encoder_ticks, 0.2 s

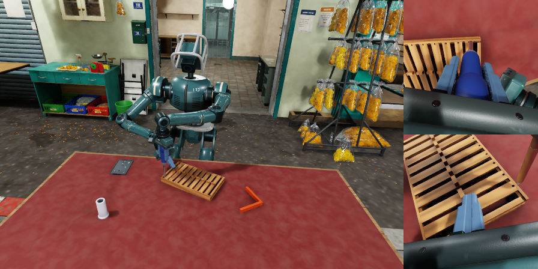R joints 49 36 -75 108 -140 37 19, 475 18 821, 45 67 -59, 83 -56 0, 0. L joints 89 3 -84 57 -94 94 22, 556 -3 936, 1 0 -100, -53 -85 0, 36. Torso joints 350. Base. Camera 1544 399 1625, -87 -18 -47, -22 98 3
2605,2452,1194,3273,459,2471,2267,0,3062,2084,1092,2696,977,3119,2296,36,350,0,0,2048

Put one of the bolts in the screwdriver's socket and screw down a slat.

2605,2452,1194,3273,458,2471,2267,0,3062,2090,1093,2706,977,3120,2301,0,350,0,0,2048
